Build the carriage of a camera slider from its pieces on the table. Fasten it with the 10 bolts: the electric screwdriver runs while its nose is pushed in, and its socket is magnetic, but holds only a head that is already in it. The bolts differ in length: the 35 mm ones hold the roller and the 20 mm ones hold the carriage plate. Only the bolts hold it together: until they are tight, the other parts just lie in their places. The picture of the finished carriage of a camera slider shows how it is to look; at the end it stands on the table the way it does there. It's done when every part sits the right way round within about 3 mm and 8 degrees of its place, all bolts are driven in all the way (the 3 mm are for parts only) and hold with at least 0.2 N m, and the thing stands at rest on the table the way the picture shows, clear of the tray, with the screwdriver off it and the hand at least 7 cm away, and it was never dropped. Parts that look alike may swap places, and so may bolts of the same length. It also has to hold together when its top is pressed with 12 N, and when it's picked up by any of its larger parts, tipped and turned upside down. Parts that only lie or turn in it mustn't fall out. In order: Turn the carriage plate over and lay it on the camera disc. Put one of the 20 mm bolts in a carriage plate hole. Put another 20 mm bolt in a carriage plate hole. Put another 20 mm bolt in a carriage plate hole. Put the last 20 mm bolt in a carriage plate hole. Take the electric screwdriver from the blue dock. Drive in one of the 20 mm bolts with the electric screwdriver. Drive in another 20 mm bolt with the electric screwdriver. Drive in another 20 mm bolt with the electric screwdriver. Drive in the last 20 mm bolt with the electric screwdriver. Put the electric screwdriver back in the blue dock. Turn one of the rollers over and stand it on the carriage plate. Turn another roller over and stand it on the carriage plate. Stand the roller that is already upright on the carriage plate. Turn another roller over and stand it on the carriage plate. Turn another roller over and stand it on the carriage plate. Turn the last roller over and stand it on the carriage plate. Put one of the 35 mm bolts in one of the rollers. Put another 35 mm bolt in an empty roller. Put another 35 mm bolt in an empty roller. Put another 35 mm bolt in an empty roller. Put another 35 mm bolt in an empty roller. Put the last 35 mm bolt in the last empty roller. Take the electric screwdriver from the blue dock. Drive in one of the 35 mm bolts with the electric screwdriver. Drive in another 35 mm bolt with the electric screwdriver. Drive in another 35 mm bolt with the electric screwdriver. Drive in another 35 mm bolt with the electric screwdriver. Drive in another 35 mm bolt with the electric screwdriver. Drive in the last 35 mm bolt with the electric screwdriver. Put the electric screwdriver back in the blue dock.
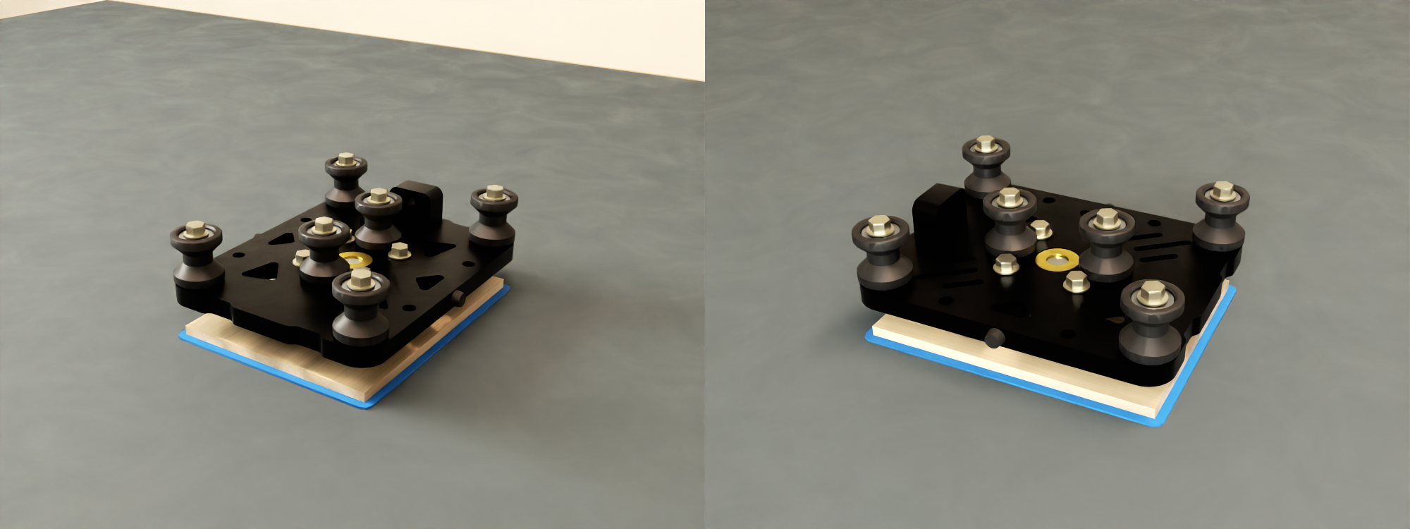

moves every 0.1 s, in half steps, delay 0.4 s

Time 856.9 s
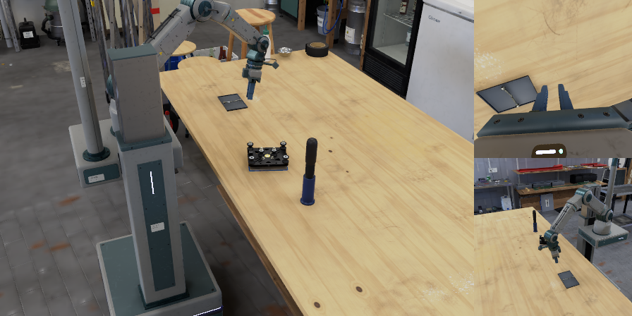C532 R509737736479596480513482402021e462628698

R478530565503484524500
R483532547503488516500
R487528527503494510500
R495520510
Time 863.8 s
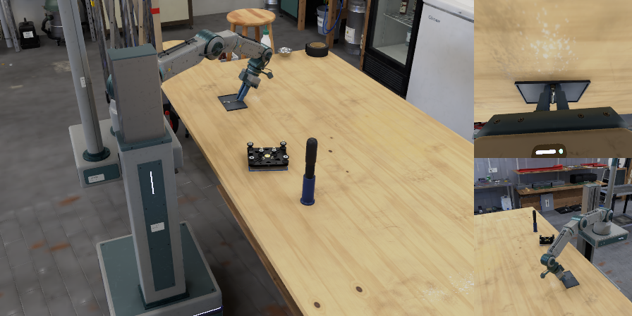C532 R498753764454586477539496408011e470669713

R512462461495510488500
R519462443493514484500
R526462424491520478500
R529468414489524475500e486406459
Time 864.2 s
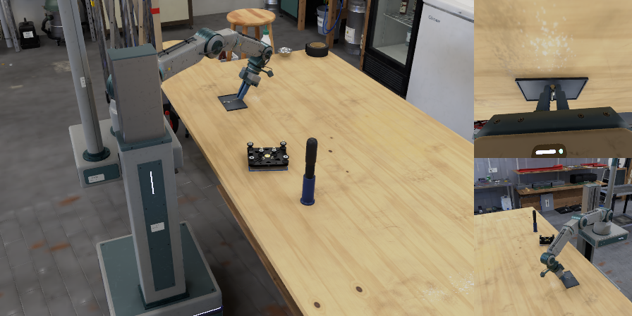C532 R498750764454586477539495408011e470666712

R529470410486524473500
R531472408486524473500
R531474408486524471500
R529478406486524471500
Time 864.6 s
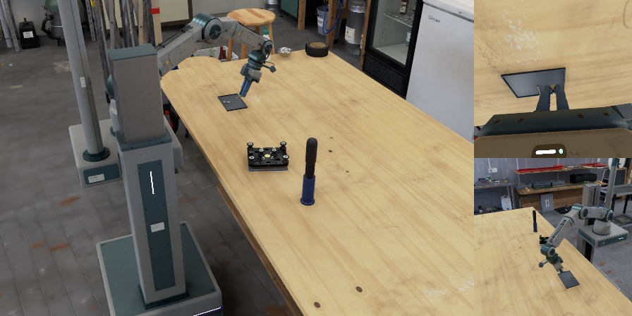C532 R502743753462590477528488405011e469649707

R527478406486524473500
R529480408486524473500
R529480408486526473500e477460479
R527482408486526471500
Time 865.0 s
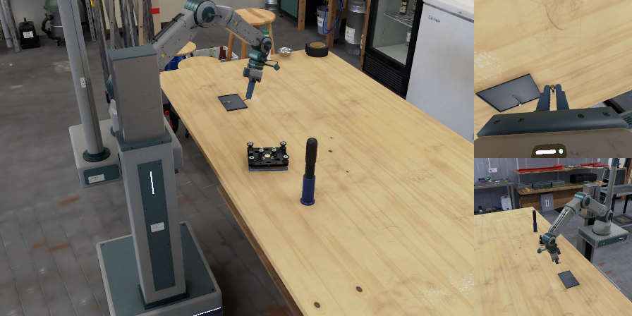C532 R509737734476594474507475403011e464632700

R527482408486524471500
R525482410488524473500
R525484410488524473500
R523486409486524473500
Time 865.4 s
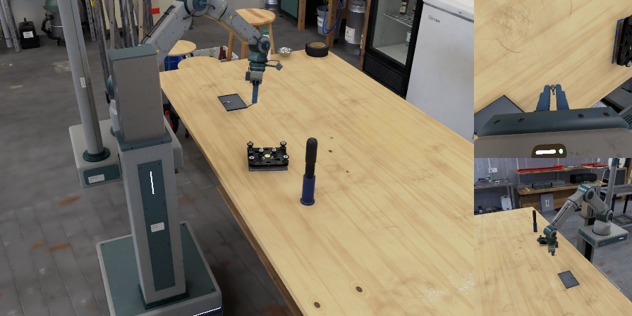C532 R515734716488595470487468406011e458622695

R523488411486524473500
R523490413486524471500
R523490413486526471500
R523490413486526473500e497506512
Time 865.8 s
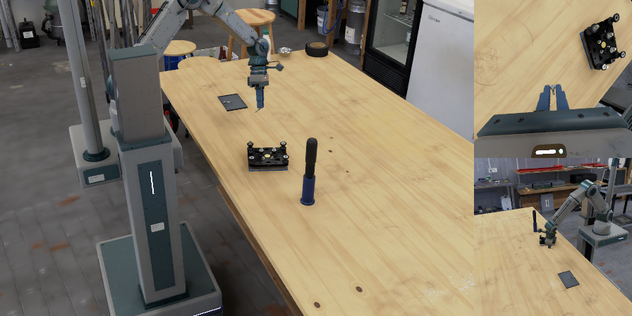C532 R522730694503592462461466415011e454617693

R523492411486524473500
R525492408486524471500
R523494413486524471500
R523496415486524473500
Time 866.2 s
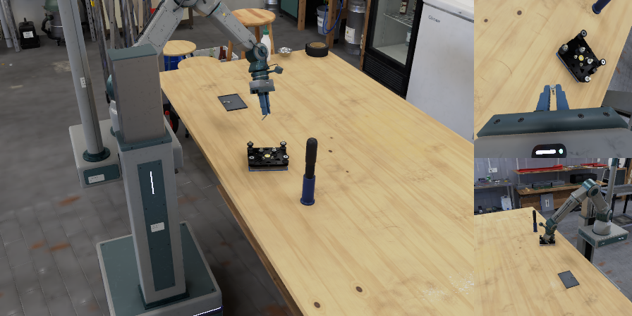C532 R528727675513587452440469427011e451616696

R523500415488524473500
R523500415488526471500
R523502417486524471500
R522506421486524473500
